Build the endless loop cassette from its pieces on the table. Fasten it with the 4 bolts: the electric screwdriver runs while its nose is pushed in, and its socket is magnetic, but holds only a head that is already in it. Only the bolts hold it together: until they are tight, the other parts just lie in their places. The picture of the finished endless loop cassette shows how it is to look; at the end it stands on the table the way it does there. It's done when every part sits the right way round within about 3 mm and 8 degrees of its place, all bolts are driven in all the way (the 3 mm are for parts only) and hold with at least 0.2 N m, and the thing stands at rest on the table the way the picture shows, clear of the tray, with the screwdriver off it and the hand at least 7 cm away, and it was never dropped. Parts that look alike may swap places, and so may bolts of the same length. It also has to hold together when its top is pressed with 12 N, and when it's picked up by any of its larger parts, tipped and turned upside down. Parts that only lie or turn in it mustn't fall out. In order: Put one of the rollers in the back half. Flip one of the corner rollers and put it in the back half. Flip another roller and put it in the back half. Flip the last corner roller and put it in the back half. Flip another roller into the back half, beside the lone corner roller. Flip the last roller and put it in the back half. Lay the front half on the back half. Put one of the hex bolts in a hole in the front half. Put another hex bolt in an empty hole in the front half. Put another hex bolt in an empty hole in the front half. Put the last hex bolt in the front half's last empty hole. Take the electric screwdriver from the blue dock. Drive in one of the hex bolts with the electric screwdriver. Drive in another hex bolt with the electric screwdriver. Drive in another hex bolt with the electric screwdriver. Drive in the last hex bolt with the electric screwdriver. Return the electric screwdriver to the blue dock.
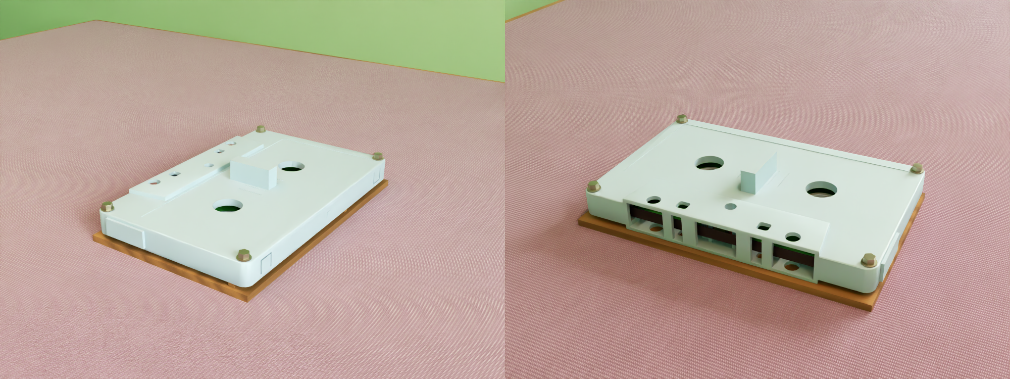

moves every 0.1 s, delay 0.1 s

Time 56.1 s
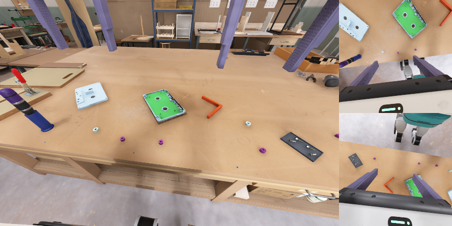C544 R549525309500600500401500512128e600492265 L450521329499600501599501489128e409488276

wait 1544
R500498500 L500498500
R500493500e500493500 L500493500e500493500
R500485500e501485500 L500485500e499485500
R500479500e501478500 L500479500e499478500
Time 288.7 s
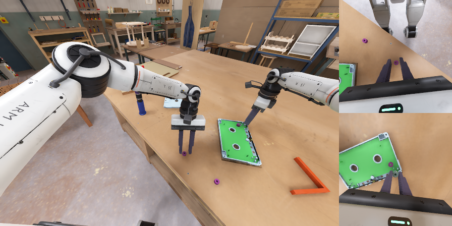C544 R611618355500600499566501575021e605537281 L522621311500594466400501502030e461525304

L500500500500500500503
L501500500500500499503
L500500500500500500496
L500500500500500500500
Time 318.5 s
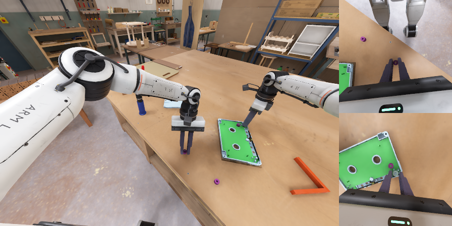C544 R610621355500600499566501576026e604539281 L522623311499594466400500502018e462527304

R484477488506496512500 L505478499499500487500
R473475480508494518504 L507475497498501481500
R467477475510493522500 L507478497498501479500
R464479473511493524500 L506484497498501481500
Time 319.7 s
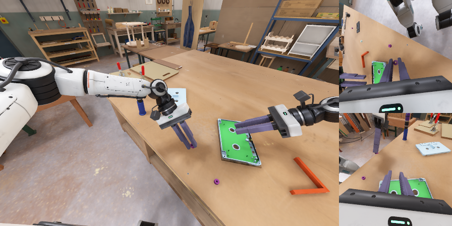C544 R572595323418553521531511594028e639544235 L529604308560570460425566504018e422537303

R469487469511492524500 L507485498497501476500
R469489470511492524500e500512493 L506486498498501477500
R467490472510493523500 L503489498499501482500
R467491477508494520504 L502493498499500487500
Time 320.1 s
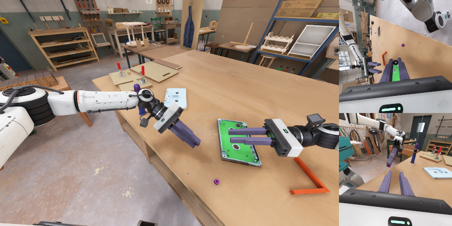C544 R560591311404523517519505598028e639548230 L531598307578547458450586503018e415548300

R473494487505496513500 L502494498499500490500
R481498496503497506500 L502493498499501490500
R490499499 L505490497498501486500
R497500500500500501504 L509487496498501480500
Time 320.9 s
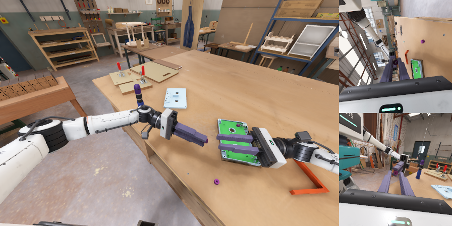C544 R547588304401501511511500599029e638554233 L538589305589505454495600500018e417570294

L509499499
hold
hold
hold
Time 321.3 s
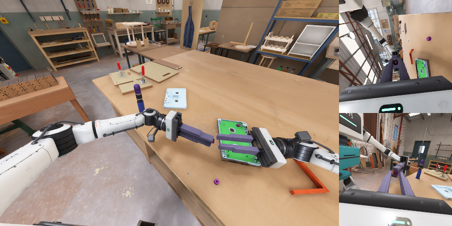C544 R547588304401501511511500599029e638554233 L542588304589499454500600499018e420573294

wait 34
R496501501
R490502501
R488502501
R490501502
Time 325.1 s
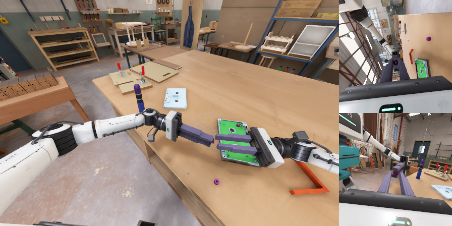C544 R545588304401501511511500599029e637555234 L542588304589500454500600499018e420573294

R494500502
R497500500
hold
R500500500500500500484
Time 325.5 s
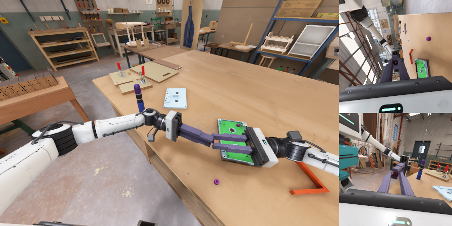C544 R542588305401501511511500599029e637556235 L542588304589500454500600499018e420573294

hold
hold
hold
hold
hold
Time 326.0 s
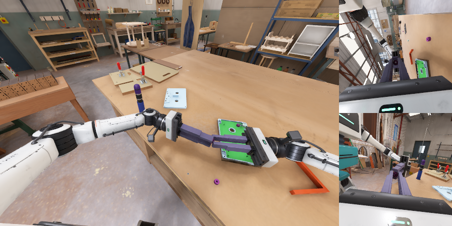C544 R542588305401501511511500599018e637556235 L542588304589500454500600499018e420573294

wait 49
L500500500500499500514
L500500500500499500511
hold
hold
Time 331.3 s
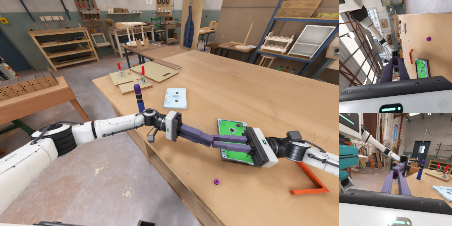C544 R542588305401501511511500599018e637556235 L542588304589500455500600500018e420573294

hold
hold
R502500500 L498500500
R509501501499501499500 L491501501501500501500
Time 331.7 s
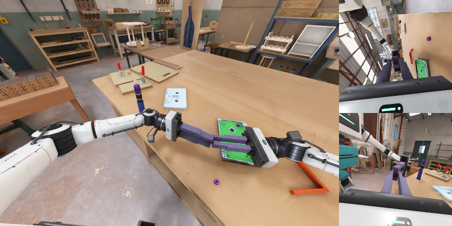C544 R542588305401501511511500599018e637556235 L542588304589500455500600500029e420573294

R516502504497503496500 L482501502502500503500e485489501
R521506511493505489500e505484492 L468501504504501508500
R524509519490508484500 L456501507507501514500
R522510525489509481500 L449501508510500518500
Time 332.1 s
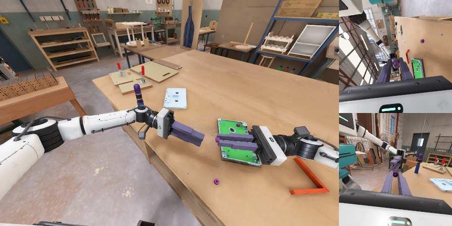C544 R550591308402513516517506598018e638553233 L531589305589510455491600504029e413568293

R519512528488510480500 L446501508511500521500
R517512529487510480500 L445500508511501523500
R516511529487510480500 L446501508512501524500
R517512529488510480500 L447503509512500524500
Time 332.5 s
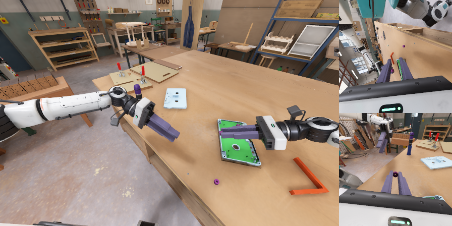C544 R558596320414544524534516593018e639546234 L508590309580544460461590520029e397550289

R517513528488511480500e493480525 L446504511512500524500
R516513528487511480500 L446505511512501524500
R517513528488510480500 L446507510512501525500
R518515527488510480500e481478536 L445510509512501525500
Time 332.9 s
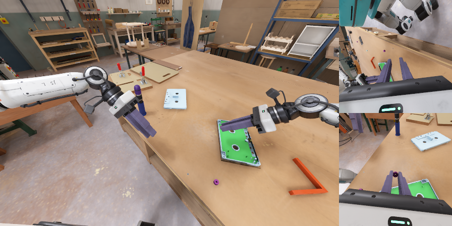C544 R565602333435572525552519583018e635539245 L484592313559576471432565534029e389537283

R519516526488511480500 L444510509512500525500
R520516525487511480500 L443510509512500524500
R520517524487510480500 L445509510511500524500
R520517524488510480500 L449509510510500523500e496491492
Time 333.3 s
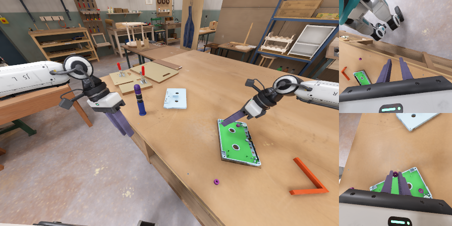C544 R574609346466593515571514569018e621528266 L457596317524597489413526542029e383529276

R519517524489510480500e454495541 L455508509510501520500
R517518521489509481500 L467505506507501515500
R512517517491507484500 L480503505504500509500
R507518510494505489500 L491502503
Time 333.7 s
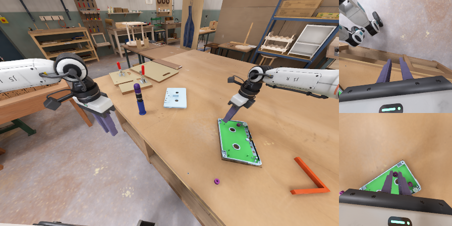C544 R582615355495600503582503557018e601528282 L442597320502600499410502544029e382526273

R504514504496503494500 L498501500500500502500
hold
R500503500
L500500500
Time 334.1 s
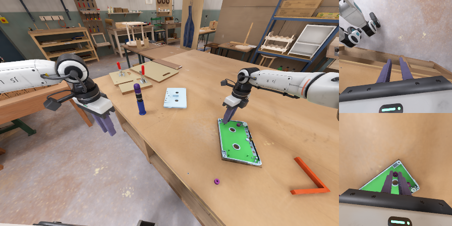C544 R583619356500600499584500555018e595531285 L441598320500600499410500544029e382526274

hold
hold
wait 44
R500501500
R500503500
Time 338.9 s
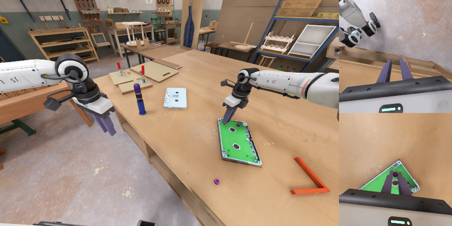C544 R583619356500600499584501555018e596531285 L441598320500600499410500544029e382526274

R499505501
R499506501
R500505500
R501505500
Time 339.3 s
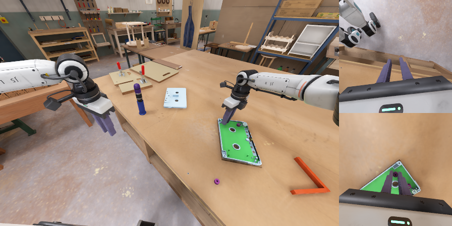C544 R582621357500600499584501555018e595533285 L441598320500600499410500544029e382526274

R500505500
R500504501
R501503501
R500502501
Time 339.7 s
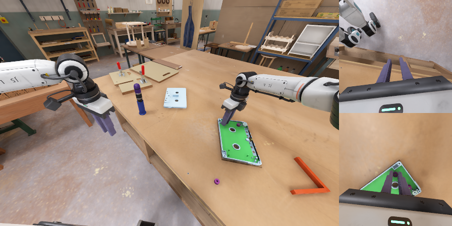C544 R582623357500600499584501555018e595534286 L441598320500600499410500544029e382526274

R499501501
R499500500
R499500499
R500500499
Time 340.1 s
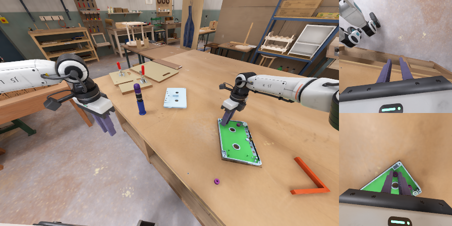C544 R582623357500600499584500555018e594534286 L441598320500600499410500544029e382526274

R501500499
R501501499
R500501500500500500515
R500501500500500500505
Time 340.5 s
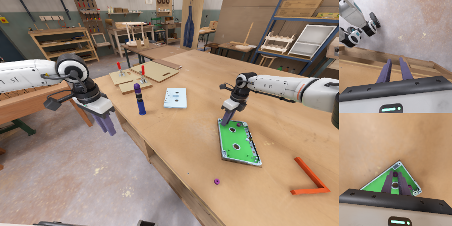C544 R582623356500600500584501555018e595534285 L441598320500600499410500544029e382526274

hold
hold
hold
hold
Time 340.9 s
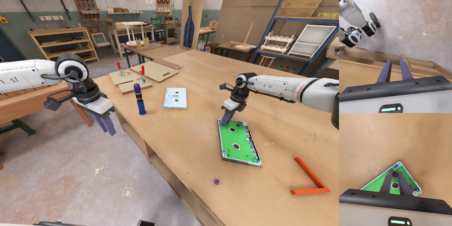C544 R582624356500600499584501555023e595534285 L441598320500600499410500544029e382526274

hold
R500498500
R500495501
R500494501
R500494500
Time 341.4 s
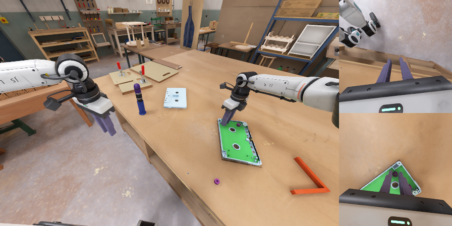C544 R582622357500600500584500555023e595534285 L441598320500600499410500544029e382526274

R500496500
hold
hold
hold
hold
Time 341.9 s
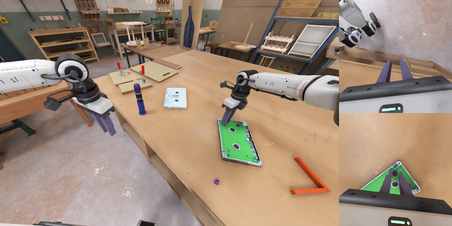C544 R582621357500600499584501555023e595533285 L441598320500600499410500544029e382526274

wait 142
R500495499
R500487497499499500500
R501479487499497500500
R502474472498495501500
R504473460497494501500
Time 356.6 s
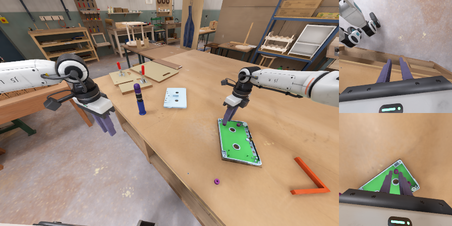C544 R583616354500600499582501557023e598529283 L441598320500600499410500544029e382526274

R505476454496493501500
R505480451496492501500
R506483449498492501500e535488465
R506485448499491500500
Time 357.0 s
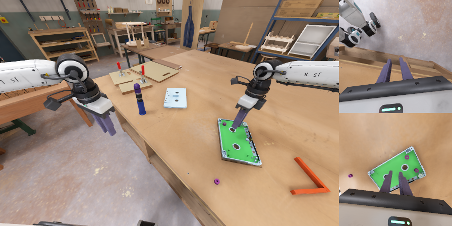C544 R585604333499600495575504566023e617517267 L441598320500600499410500544029e382526274

R506487449500490500500
R506489452501491500500
R506490455502491500500
R505492463502492500500e520510467
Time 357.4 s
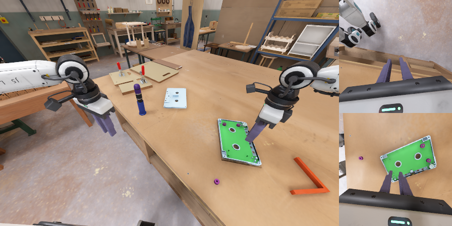C544 R587600314500600497566502575023e627516254 L441598320500600499410500544029e382526274

R504496475501495500500
R503499487
R501500495499499500500
hold
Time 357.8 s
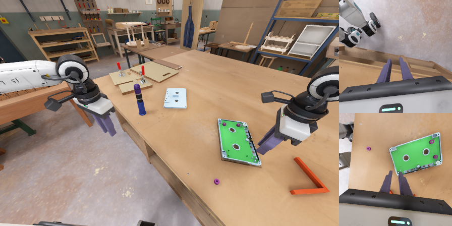C544 R589597302500600500560500580023e634519242 L441598320500600499410500544029e382526274

hold
hold
hold
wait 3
B500500498
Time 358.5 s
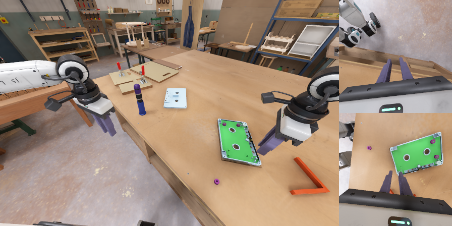C544 R589597302500600499560501580023e634519242 L441598320500600499410500544029e382526274

R502500498500501500500 L503500502500501500500 B500500491
R507500494500502500500 L508500505500502500500 B500500479
R513500488500504500500 L515500507500504500500 B500500466
R516501485500505500500 L520500509500505500500 B500500455
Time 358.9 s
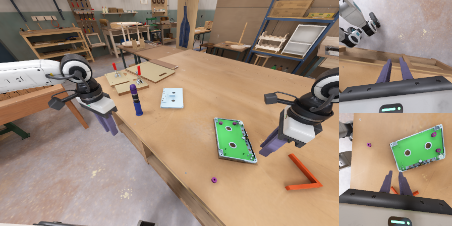C544 R591597300500600499561501579023e634520242 L444598322500600499411500546029e383526274

R515501484500505500500 L521499509500505500500 B500500446
R513500485500505500500 L519499509501504500500 B500500438
R512500486500504500500 L516500507501504500500 B500500431
R510500488500503500500 L514500506500504500500 B500500426
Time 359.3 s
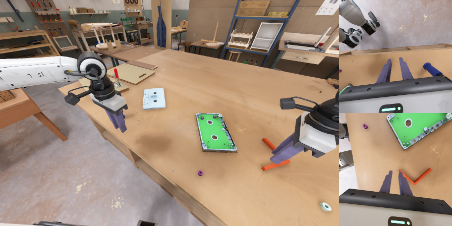C544 R597597293500600500567500574023e638524235 L452598326500600500415500552029e388525279

R507500491500502500500 L511500504 B500500424
R505499494499502499500 L507500503501501499500 B500500425
B500500427
R499500502 L498500499500500500500 B500500431
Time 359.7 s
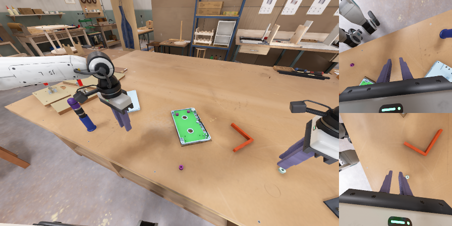C544 R600597290500600499570500572023e640527226 L456598327500600500417500555029e393524286

R496500505500499500500 L495500498500499500500 B500500437
R494500507500497500500 L491500497500498500500 B500500445
R492500509500497500500 L487500495500497500500 B500500455
R489500512500496500500 L484500493500496500500 B500500466
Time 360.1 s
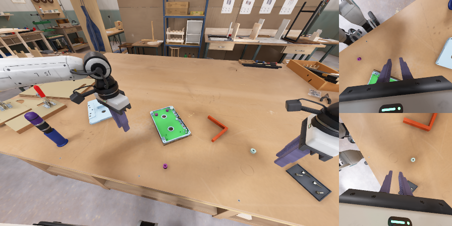C544 R598597292500600499568500573023e639526231 L453598326500600499416500554029e390525282

R486500515500495500500 L482500492500495500500 B500500477
R485500516500495500500 L480500491500495500500 B500500489
R485500516500495500500 L480500491500495500500
R486500514500496500500 L483500491500496500500
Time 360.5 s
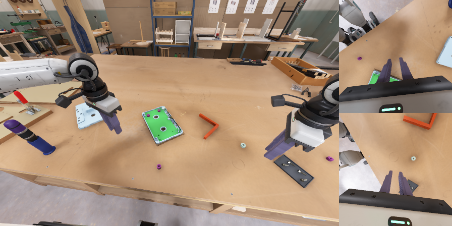C544 R592598300500600499562501579023e636521239 L444598322500600500411500546029e384526276

R491500509 L489501494500498500500
R496500504500499500500 L494500497500499500500
hold
hold
